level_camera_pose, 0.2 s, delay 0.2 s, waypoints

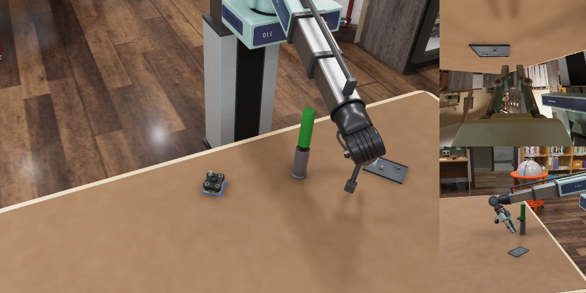R 388 781 853, 30 72 63, -90 -1 44, 15. Base. Camera 879, 0 66 75, 100 0 0
R597695463530572563410499544015 B500500500

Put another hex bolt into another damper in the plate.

R611695471538562569412500548015 B500499500
